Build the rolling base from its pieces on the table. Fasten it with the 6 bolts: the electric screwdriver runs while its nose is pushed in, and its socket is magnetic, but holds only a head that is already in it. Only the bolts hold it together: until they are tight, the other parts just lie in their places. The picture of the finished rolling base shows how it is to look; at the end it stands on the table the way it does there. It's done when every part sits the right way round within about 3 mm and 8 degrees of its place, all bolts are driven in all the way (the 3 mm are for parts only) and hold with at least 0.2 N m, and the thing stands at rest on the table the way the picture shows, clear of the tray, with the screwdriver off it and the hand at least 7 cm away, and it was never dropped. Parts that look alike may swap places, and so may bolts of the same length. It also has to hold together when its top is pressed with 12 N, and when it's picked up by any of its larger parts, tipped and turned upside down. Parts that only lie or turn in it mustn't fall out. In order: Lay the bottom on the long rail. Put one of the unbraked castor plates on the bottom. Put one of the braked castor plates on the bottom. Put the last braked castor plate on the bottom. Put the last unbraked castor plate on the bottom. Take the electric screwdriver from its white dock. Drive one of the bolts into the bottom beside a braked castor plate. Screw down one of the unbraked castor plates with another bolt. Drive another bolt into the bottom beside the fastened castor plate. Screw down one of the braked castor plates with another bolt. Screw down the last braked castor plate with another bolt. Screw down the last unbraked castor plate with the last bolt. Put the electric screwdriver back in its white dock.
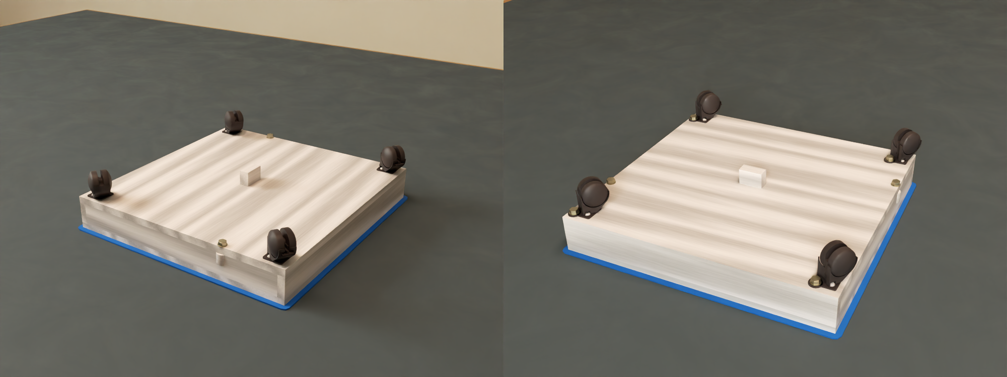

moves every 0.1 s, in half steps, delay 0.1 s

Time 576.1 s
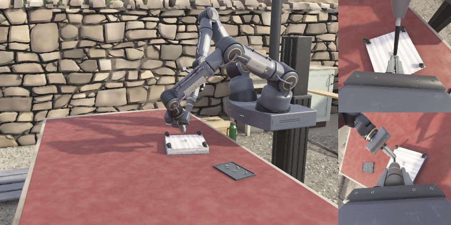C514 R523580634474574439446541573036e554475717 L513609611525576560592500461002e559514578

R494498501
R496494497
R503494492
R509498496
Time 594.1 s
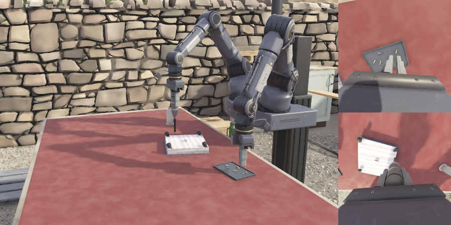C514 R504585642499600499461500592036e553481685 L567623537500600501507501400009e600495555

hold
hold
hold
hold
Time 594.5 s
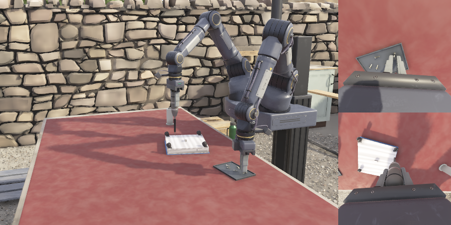C514 R504585642499600499461500592036e553480685 L568627537499600501506501400009e599497553

hold
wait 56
R504500503
R506502504
R504502505
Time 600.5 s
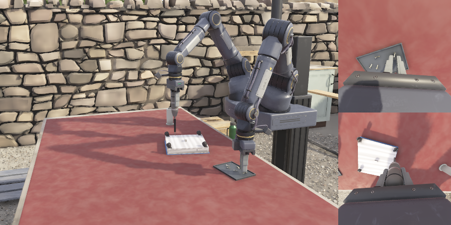C514 R504585642499600499461500592036e553481685 L568627537499600501507501400009e599497553

R502502504
R502502504
R502500504
R501500502
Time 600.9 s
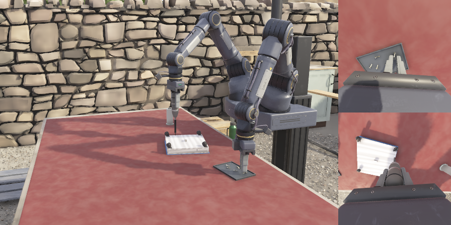C514 R505586642499600499461500592036e552481685 L568627537499600501507501400009e599497553

R501500502
R501500502
R501500502
R503502501
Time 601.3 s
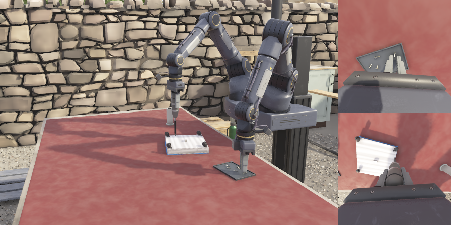C514 R505587642499600499461500592036e552481685 L568627537499600501507501400009e599497553

R503502501
R501502502
hold
hold
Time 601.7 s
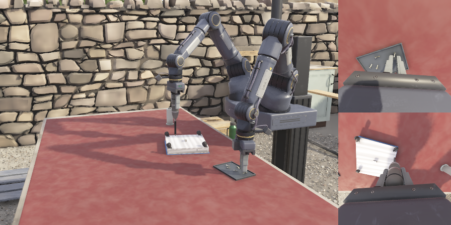C514 R505588642499600500461500592036e552481684 L568627537499600501507501400009e599497553

hold
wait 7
R500498500
R500500500
R500500500
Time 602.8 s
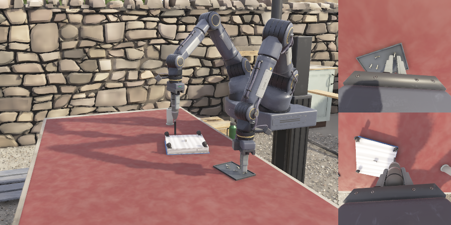C514 R505588642499600500461500592036e552482684 L568627537499600501507501400009e599497553

R502500499
R503498501
R504498503
R503498505
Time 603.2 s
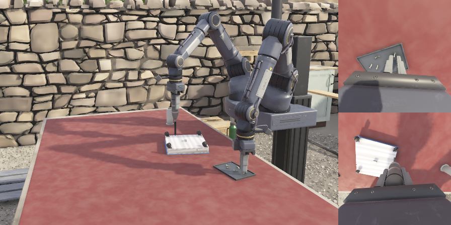C514 R505588642499600500461500592036e552482684 L568627537499600501507501400009e599497553

hold
R499498503
hold
hold
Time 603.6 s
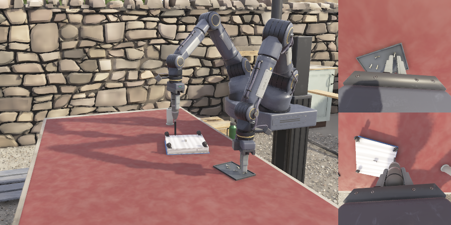C514 R505588642499600499461500592036e552482684 L568627537499600501507501400009e599497553

hold
R503498501
hold
hold
hold
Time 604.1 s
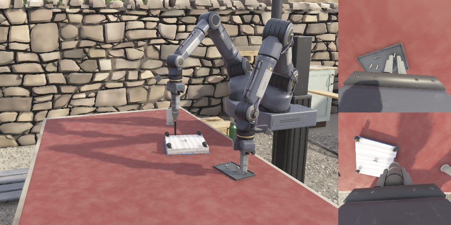C514 R505588642499600500461500592036e552482684 L568627537499600501507501400009e599497553

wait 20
R501500502
R501504502
hold
R501504502 L501500502
R501504502
hold
